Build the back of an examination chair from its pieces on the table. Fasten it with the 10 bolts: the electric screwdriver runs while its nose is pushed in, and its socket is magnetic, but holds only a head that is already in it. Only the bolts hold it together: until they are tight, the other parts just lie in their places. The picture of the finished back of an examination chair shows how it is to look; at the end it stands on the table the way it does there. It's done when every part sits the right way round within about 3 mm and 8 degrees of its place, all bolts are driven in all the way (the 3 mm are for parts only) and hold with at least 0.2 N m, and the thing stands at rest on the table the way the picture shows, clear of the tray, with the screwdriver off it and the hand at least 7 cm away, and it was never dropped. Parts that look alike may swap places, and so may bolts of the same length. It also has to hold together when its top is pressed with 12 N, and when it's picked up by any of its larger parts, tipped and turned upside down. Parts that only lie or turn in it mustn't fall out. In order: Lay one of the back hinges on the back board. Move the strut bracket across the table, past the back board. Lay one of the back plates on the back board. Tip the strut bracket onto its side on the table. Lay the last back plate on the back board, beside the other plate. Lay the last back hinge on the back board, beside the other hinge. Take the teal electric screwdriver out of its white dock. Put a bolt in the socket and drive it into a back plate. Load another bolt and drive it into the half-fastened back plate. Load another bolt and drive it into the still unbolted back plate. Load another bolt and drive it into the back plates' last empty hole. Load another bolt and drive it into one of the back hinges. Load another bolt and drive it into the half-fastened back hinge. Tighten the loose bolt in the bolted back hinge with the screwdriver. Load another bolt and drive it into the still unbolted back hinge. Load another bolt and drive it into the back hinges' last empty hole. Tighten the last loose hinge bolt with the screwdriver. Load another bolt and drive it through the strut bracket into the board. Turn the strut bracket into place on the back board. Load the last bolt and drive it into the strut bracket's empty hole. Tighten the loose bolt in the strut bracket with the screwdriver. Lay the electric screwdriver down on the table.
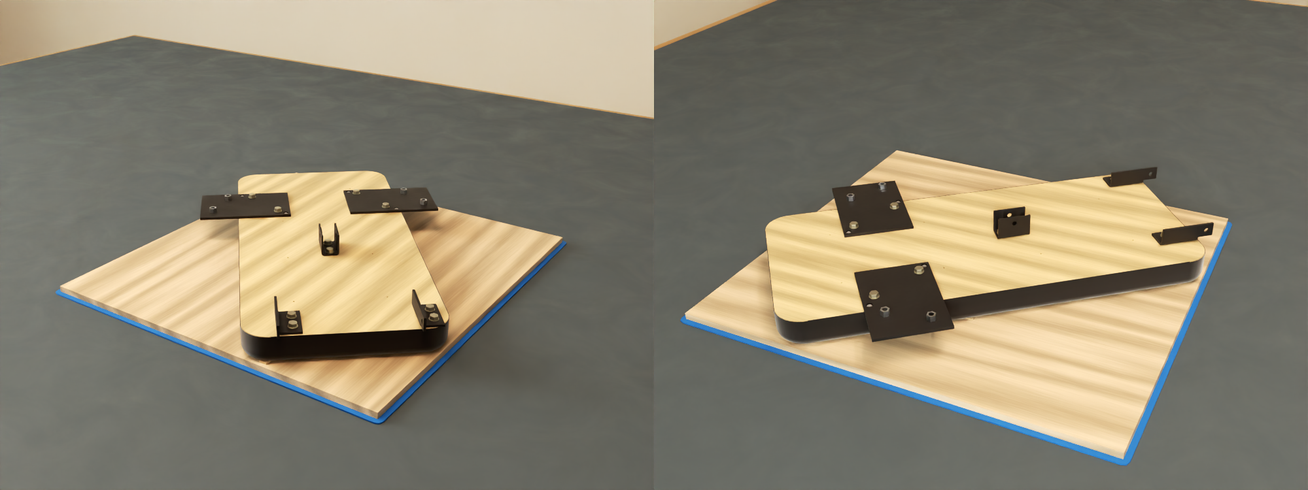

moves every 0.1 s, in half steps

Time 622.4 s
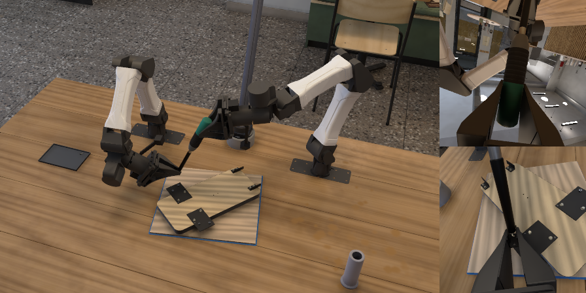C540 R472766536581558499501498400013 L487719536400509501500505400030

L497484536535470501500
L494476533535470505500
L489482531535470505500
L485488532534472503500
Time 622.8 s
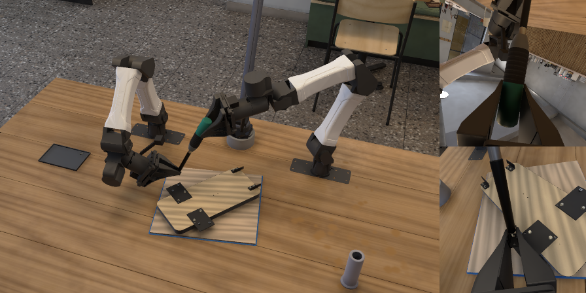C540 R472766536581559499501498400013 L486719535405512472530522407030

L487486531528482504500
L487486531521496504500
L487484531516506507500
hold
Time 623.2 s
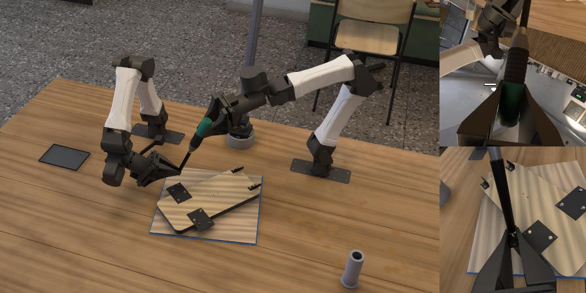C540 R472766536581559500501498400013 L486720535409515462541527413030

hold
hold
hold
hold
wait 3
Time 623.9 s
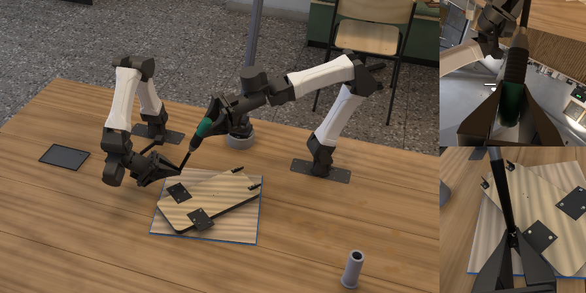C540 R472766536581559500501498400013 L486720535409515462541527413030

hold
hold
hold
hold
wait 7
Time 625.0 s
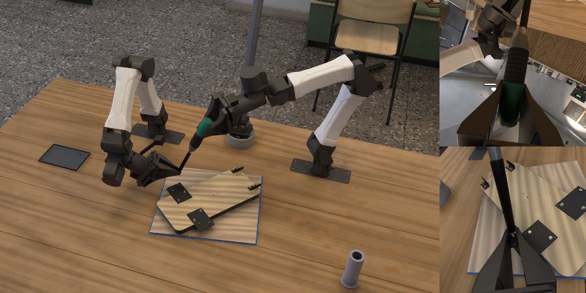C540 R472766536581559500501498400013 L486720535409515462541527413030

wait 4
R507474484493504488500 L489494526509510505500
R511470491497504486500 L492518507504504498500
R516460496500504483500 L497548497500498489500
R520444496498504475500 L501582497502498478500
R526428496498506468500 L508614499505500464500
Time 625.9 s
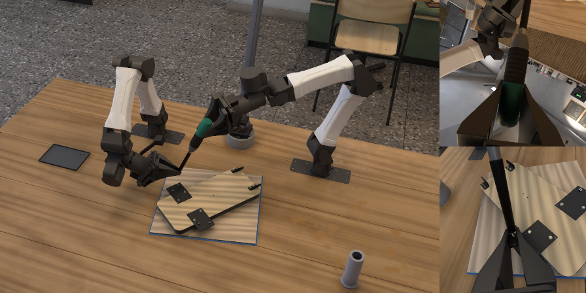C540 R472766536581558499501498400013 L486721535409515461542527413030

R530412494499508460500 L520646502506502452500
R528416495498506462500 L521632504505502455500
R514452498498504479500 L506554498502500484500
R507478501499500492500 L493500494499500503500
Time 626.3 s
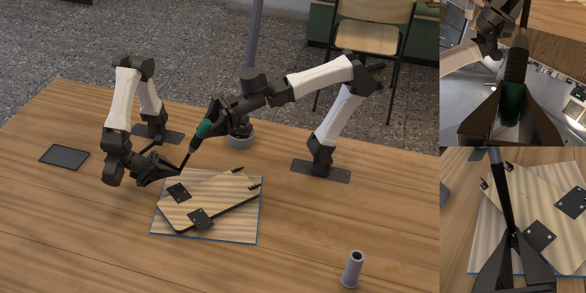C540 R471766535581558499499498400013 L486721534409515461542527413030

R510478503499498492500 L490496497500500504500
R510478503 L491496499
hold
hold
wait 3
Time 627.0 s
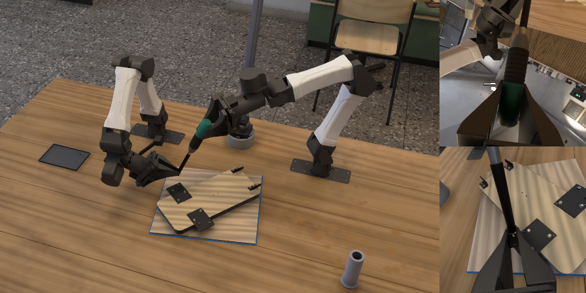C540 R471766536581559499500499400013 L486721534409515460542527414030

hold
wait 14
R511474500500500489500 L494502500499502503500
R507470497507506480500 L494526502500502496500
R509460494512510471500 L498556505503502486500
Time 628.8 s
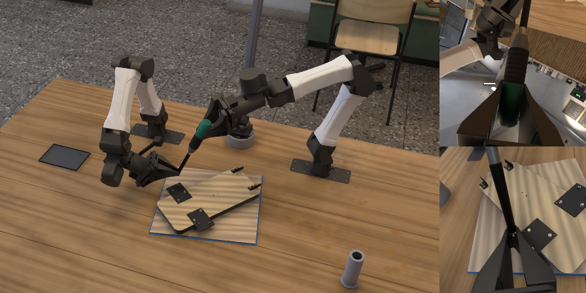C540 R471766535582558499498501400013 L486721534409515461542527413030

R514444492510512466500 L507592508506502472500
R519424488504512462500 L520628511506504457500
R524410486502514456500 L532664515509504442500
R523400482503516454500 L541688516509506432500
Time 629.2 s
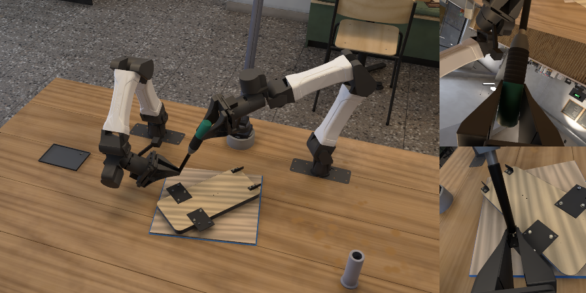C540 R471765535584554499497503400013 L486723535409516461542528414030

R523402482 L544692517510506429500
R522404485502514456500
hold
R517420489503512464500 L536656515504508442500
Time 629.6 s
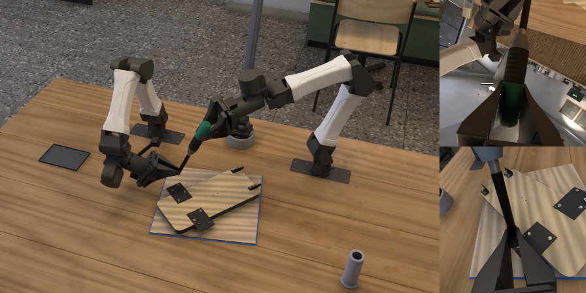C540 R472764535585553498497503400013 L485723535410517460543529414030

R507460495503506481500 L512568508500504474500
R498490501504502494500 L494500500496502500500
R501492502505502496500 L490490502495502504500
R503490501 L491490504
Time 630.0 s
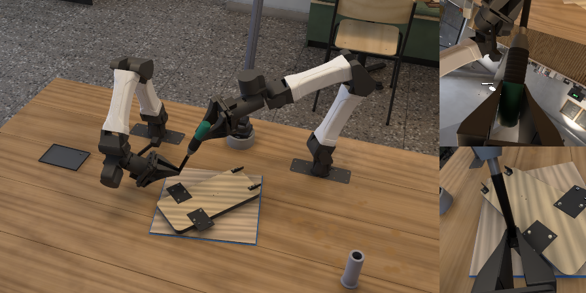C540 R471765535584555499497503400013 L485722534410515460543528414030

hold
hold
hold
hold
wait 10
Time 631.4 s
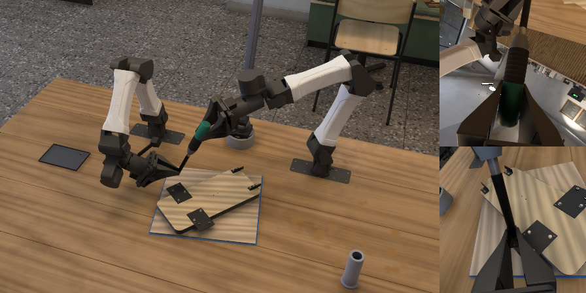C540 R471765535584554499497503400013 L485722534410515460543528414030

hold
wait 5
R503490501504502494514 L493488503498504505500
R500496500505502496513 L493476503496504510500
R498502501504500500500 L491460504495502515500
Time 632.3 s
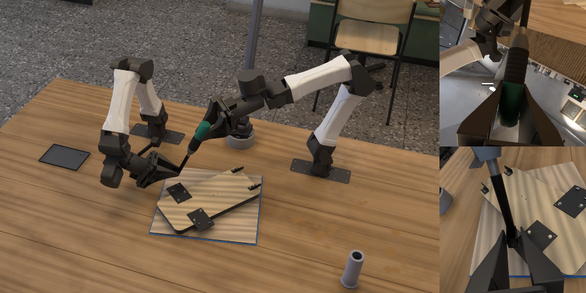C540 R471766535584555499497503400026 L485723534410515460543528414030

R498504501 L492452501494500517500
R498504501504500500500
R496502500
R492498497502500499500
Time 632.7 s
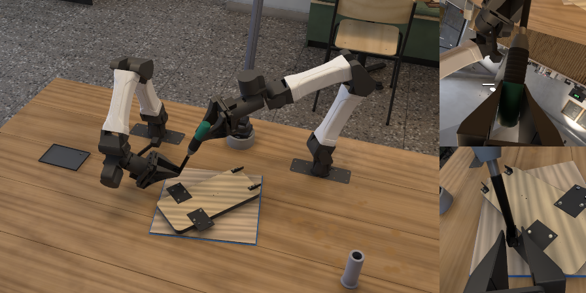C540 R470766535584555499497503400026 L485723534410515460543527414030

R477490496
R459482500501500502500
R455482501
R466484501
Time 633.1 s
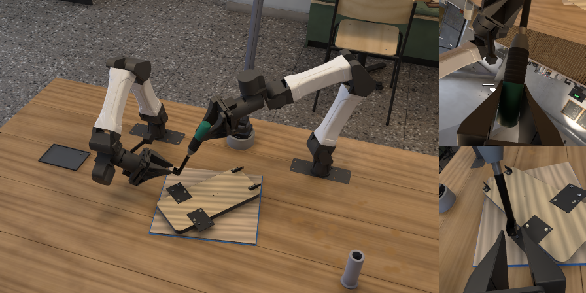C540 R464762535583555498496503400026 L485723534410515460543527414030

R478492500503498501500
hold
hold
hold
hold
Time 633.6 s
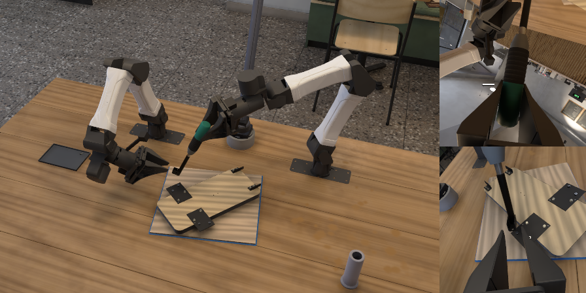C540 R462761535584555499497503400026 L485723534410515460543527414030

hold
hold
hold
hold
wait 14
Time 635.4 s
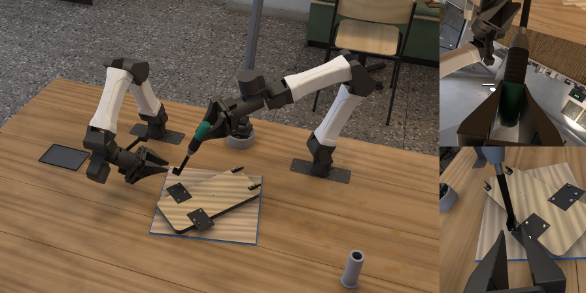C540 R462761535584555499497503400026 L485723534410515460543527414030

hold
hold
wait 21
R496504500503498501474 L491450499
R499504498499496503500 L494446496493502516500
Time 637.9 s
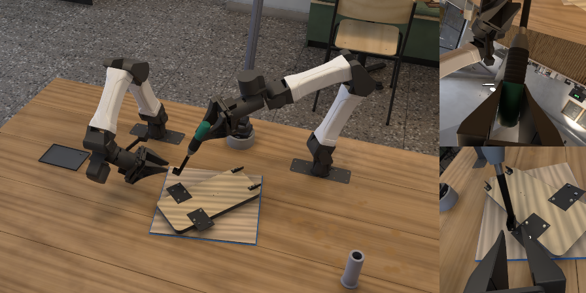C540 R462761535583555499497503400026 L485723534410516460543527414030

R501506497491494506500 L500442489491504510500
R510512498480486510500 L514444481487508495500
R523516497468474517500 L531442470479512480500
R535520495455464523500 L546440470478516477500
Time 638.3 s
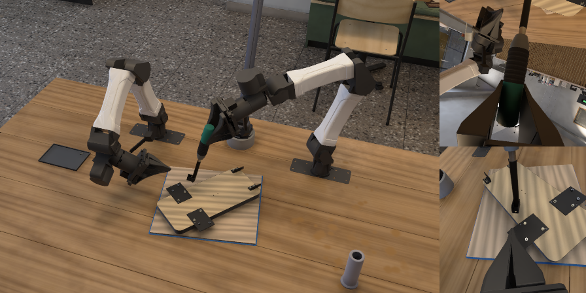C540 R465764535580560501509490401000 L491725531412532465540513409030

R539522490443456525500 L553442476480516478500
R543522484437452526500 L542454487487512488500
R546520479436452524500 L521466494490508502500
R547518472434452523500 L500468496
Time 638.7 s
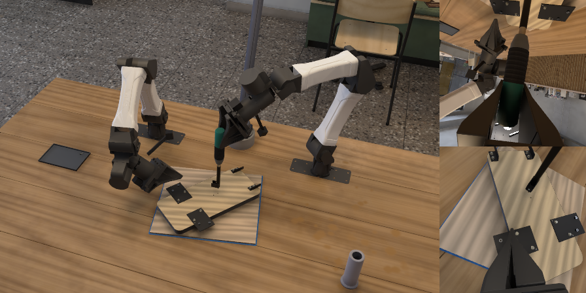C540 R475770533570572499541459419000 L499727529416546470535503406030

R548514470434452523500 L489464494490502519500
R551508466433454521500 L487468495491502521500
R557500464434454518500 L487472495
R555494467439460514500 L488468496
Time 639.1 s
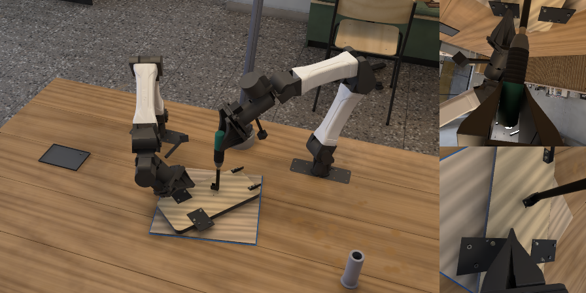C540 R485773527562577489567439458000 L499730529416545470535503406030

R549490471446466511500 L488462496
R534500482463474509500
R521520498481484508500
R510530504493492505500
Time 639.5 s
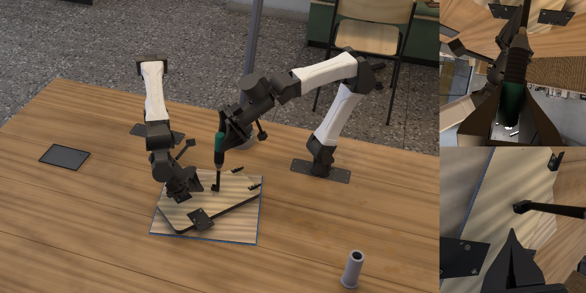C540 R491774524561577482575436481000 L499731529416545470535503406030

R502534504
R499532503
R500528504
R500524504
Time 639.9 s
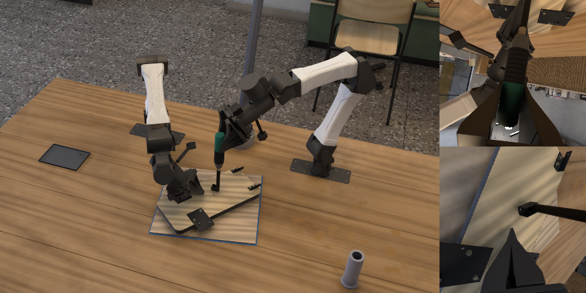C540 R492777524561577482575436482000 L499731529416546470535503406030

hold
hold
hold
R499514503
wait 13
R499514503503500501500
R499514503504500500500
R502516504
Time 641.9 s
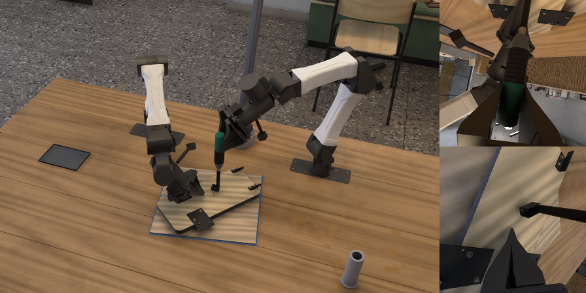C540 R491778524561577482575436481000 L499731529416546470535503406030

R500522506506498504500
R496532510507500508500
R491542515509500511500
R485556521511500517500 L487450495
R480568525515500520500
R475580530517500526500
R469590536518498529500
R463602541521498535500
R462608544523498536500
R460608544
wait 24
L485452495
L482462492491502515500
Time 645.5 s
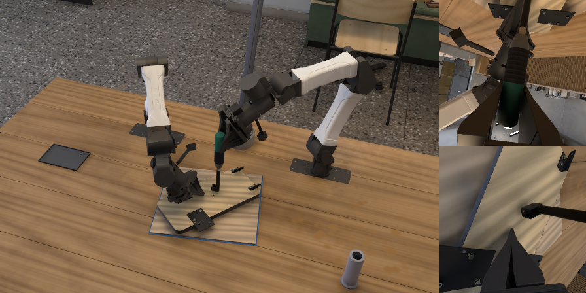C540 R492779525560578484576437481000 L499731529416545470535503406030

L481468490492502512500
L480470489
hold
hold
L482462492
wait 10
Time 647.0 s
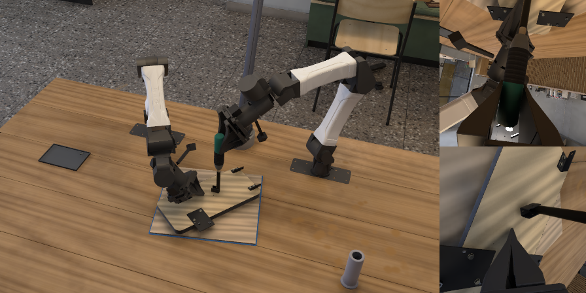C540 R492779525560578484576437481000 L498732529417547471534502406030

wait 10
L479466491495500513500
L478470494
L478466498495502513500
L481466497
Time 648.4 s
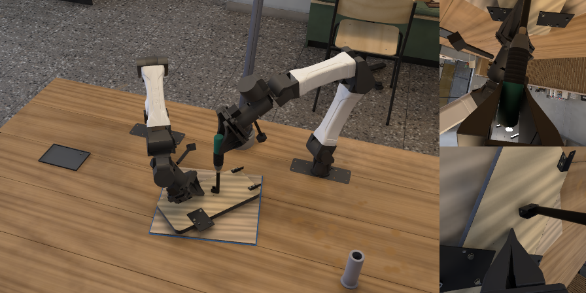C540 R492779525560578484576437481000 L498733529417547471534502406030

L486466486495498513500
L487466479495496513500
hold
L483468490
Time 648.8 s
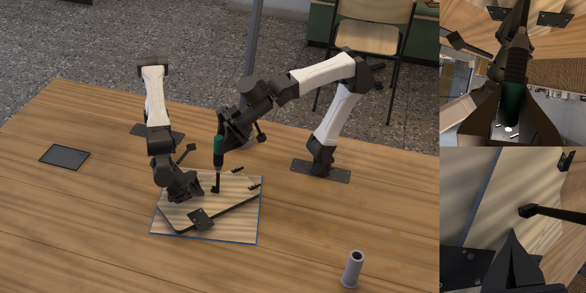C540 R492779525560578484576437481000 L498733528417547471535503406030

L480468499494502511500
L478468505494504511500
hold
L483468494
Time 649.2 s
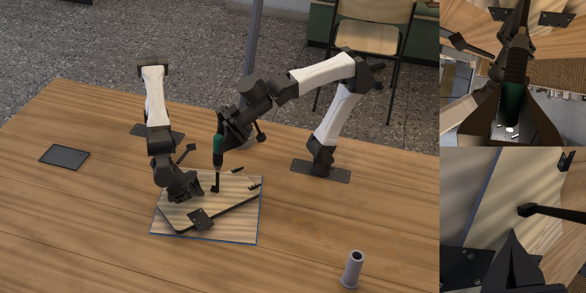C540 R492779525560578484576437481000 L497733529416547472533502406030

L487470484495496513500
L489470479
L488470481496496510500
L484472487
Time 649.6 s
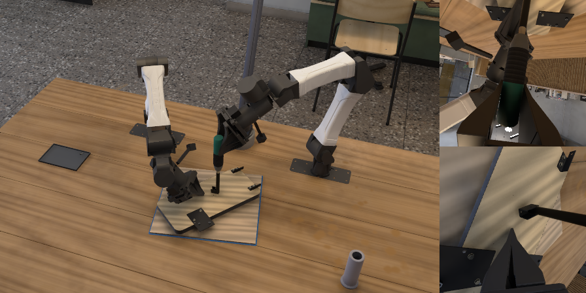C540 R492779525560578484576437481000 L498733528417547471535502406030

L481472497494500511500
L483472500496502510500
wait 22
L486470497495500513500
L490458497495500515500
L495448498496500517500
L496446500495500519500
